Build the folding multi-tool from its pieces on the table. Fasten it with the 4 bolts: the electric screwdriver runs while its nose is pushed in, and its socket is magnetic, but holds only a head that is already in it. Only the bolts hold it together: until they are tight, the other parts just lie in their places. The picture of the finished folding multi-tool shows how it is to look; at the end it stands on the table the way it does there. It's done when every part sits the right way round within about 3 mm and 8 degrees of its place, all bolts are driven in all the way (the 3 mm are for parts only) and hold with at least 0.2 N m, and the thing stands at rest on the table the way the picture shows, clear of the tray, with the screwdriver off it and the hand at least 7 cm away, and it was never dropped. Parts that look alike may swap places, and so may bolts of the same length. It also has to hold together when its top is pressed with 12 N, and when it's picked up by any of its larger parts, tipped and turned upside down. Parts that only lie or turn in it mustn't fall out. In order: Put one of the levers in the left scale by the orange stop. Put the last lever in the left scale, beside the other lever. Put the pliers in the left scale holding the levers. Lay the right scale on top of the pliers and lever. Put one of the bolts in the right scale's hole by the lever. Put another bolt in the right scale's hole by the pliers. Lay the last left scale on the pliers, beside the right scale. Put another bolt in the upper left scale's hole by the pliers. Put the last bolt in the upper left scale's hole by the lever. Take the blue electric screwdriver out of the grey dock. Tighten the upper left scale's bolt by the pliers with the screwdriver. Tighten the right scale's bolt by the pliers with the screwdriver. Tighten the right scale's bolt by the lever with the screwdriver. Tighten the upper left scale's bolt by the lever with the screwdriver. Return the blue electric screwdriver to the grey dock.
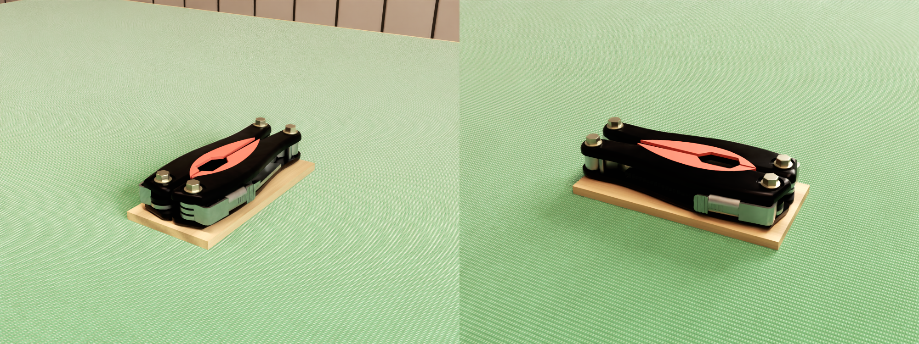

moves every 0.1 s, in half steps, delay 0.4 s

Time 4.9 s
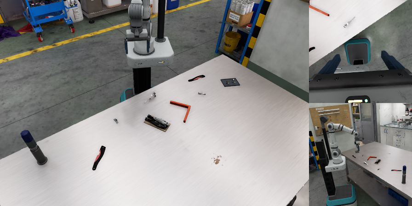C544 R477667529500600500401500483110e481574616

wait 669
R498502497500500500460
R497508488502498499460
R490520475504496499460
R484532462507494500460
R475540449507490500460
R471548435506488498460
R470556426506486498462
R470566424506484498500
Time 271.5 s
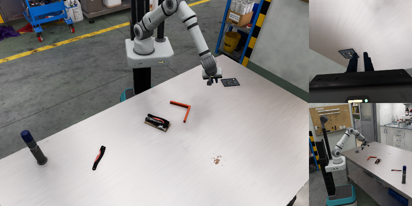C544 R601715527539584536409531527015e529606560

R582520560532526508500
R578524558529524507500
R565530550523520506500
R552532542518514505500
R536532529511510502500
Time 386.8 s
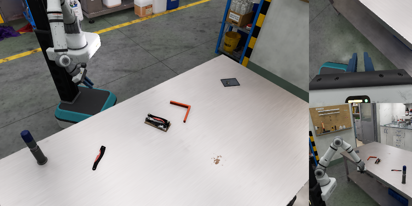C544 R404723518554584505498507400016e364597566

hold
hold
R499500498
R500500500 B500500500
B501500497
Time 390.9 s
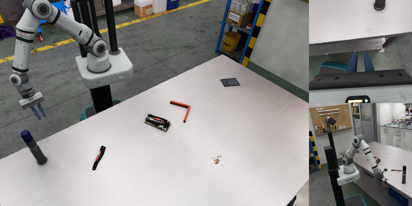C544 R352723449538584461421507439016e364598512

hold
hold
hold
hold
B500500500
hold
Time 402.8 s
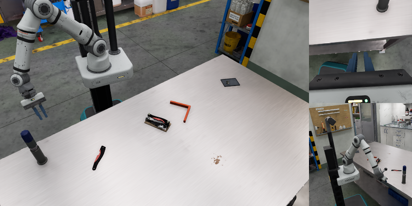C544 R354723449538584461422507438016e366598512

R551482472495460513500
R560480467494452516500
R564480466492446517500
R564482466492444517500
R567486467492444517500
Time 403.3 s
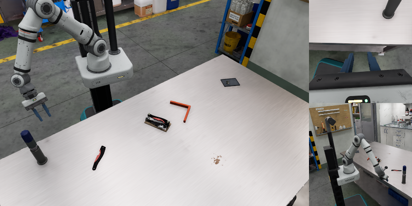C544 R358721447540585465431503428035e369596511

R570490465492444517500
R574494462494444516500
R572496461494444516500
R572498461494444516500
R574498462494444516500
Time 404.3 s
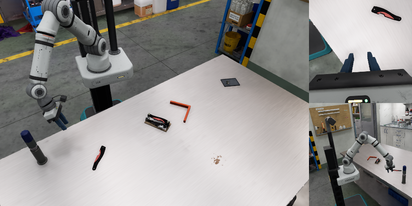C544 R392716429533594492521484403035e391597499

R574510462494446516500
R574512462492446517500
R574518462494446516500
R572522461494446516500
R569528463495450518500
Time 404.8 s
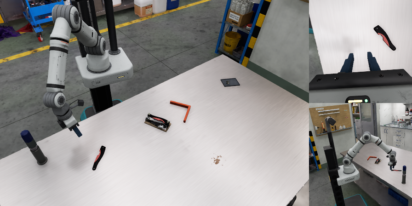C544 R410718420521598500566486426035e403601492

R559534470496460515500
R549540479497470509500
R532540486497482507500
R520534491498490504500
R508524494
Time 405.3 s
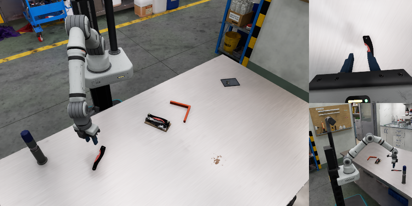C544 R427722411507600502592494461035e417610484

R502516499
R498508501
hold
hold
R500500500
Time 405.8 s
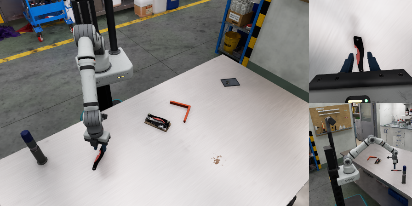C544 R436731406499600500598501480035e423617480

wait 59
R500502500
R500508500
R500516500
R498526501
R498532501
R498530501
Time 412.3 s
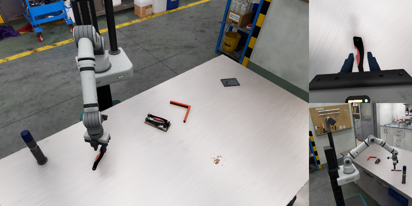C544 R436733406499600500598501480035e423617479

R500524500
R501514502
R501508502
R500504500
hold
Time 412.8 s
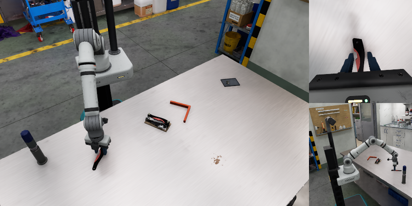C544 R436739406499600500598501480035e423621477

hold
hold
hold
hold
hold
hold
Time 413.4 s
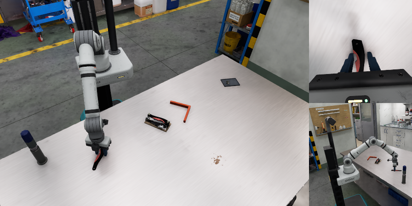C544 R436741407500600500598500480035e423622476

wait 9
R500502500500500500464
hold
hold
hold
hold
hold
hold
R498502501
hold
hold
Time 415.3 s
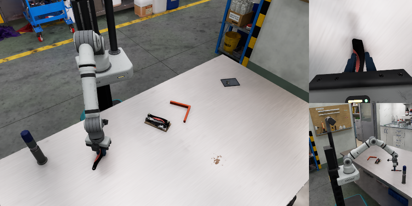C544 R436741406500600500598500480022e423622476

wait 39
R498498501
R498492501
R502480503500502500500
R509468506500508500500
R522458514500516500500
R536454524500526500500
R551454536500538500500
R563458547501550502500
R574464552501558502500
R586472555500560500500
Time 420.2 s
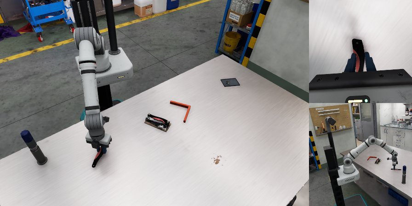C544 R437737407500600500597500477022e424618479

R590480555502562499500
R587482554502562499500
R586484553500562500500
R588486552500562500500
R592492551500564500500
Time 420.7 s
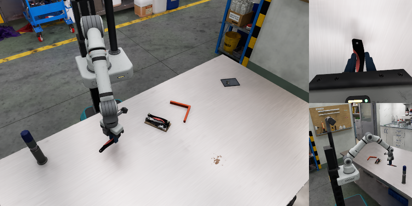C544 R454726419499600500578501437022e432609488

R591494552500564500500
R589496556500564500500
R588498559499562498500
R587504557499562498500
R583510555499560498500
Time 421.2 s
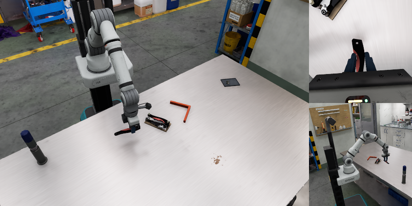C544 R474723431499600500539500408022e443605496

R575516551502554499500
R561526541502546499500
R545530527502534499500
R530532516500522500500
R517528508499512498500
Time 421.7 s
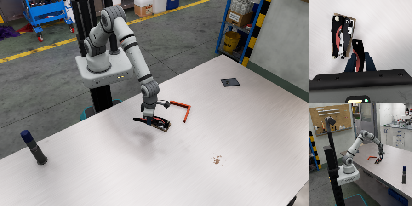C544 R499723447499600499480499402022e454605503

R508522504
R501514502
hold
hold
hold
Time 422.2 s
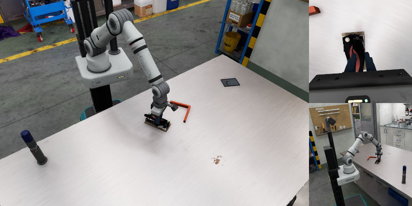C544 R509729453499600500456499410022e461610504

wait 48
R500500500
R502502499
R502504496
R502508496501500497500
R501508494
R502508496
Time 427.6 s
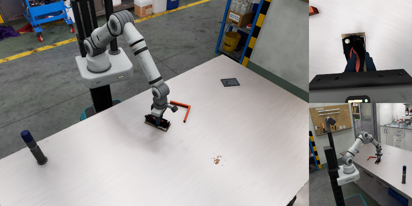C544 R510732453500600499455499411022e462611504

hold
R500500500500500500500
R502500499
hold
hold
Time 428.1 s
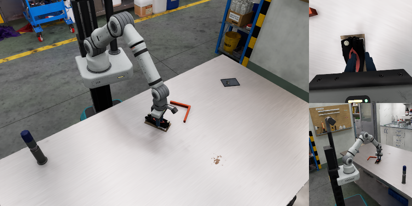C544 R510733453501600500455501411022e462612503

hold
hold
hold
hold
hold
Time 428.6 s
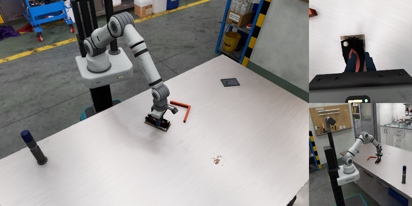C544 R511734452501600500455501411022e462613503

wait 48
R501500502502500499500
hold
R500502500
R500502500
R500502500
R501502502
R502502499
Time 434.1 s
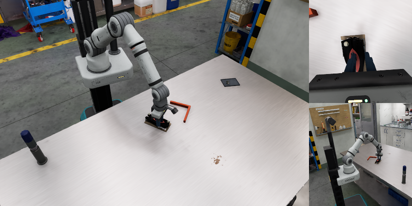C544 R511734453502600501455501411022e462613503

R500504500
hold
hold
R500500500
hold
